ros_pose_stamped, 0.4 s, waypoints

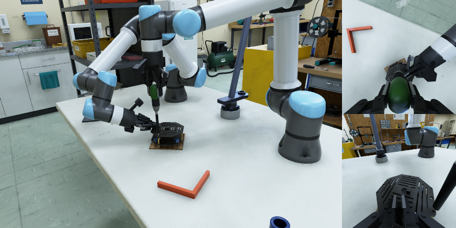R 452 -6 841, -86 30 -41, 35 94 -5, 8. L 472 55 1016, 0 -1 -100, 36 -93 1, 36. Camera 917 860 1295, -50 -78 -38, -83 55 -5
right_pose: {position: {x: 0.4520, y: -0.0061, z: 0.8411}, orientation: {x: -0.163, y: -0.823, z: -0.076, w: 0.538}}
right_gripper: {position: 0.0078}
left_pose: {position: {x: 0.4719, y: 0.0553, z: 1.0157}, orientation: {x: 0.983, y: 0.182, z: 0.001, w: 0.004}}
left_gripper: {position: 0.0361}

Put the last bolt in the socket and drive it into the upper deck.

right_pose: {position: {x: 0.4515, y: -0.0064, z: 0.8375}, orientation: {x: -0.163, y: -0.825, z: -0.074, w: 0.536}}
right_gripper: {position: 0.0090}
left_pose: {position: {x: 0.4721, y: 0.0553, z: 1.0122}, orientation: {x: 0.983, y: 0.183, z: 0.002, w: 0.004}}
left_gripper: {position: 0.0264}
